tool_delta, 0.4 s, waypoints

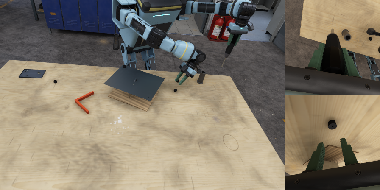R 319 759 1043, -48 84 -25, 44 -1 -90, 34. L 616 495 1130, 0 100 1, -100 0 -10, 33. Base. Camera 837, 6 65 75, 100 -10 0

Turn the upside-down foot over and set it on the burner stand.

R528505556497490492500 L500500499500500500467
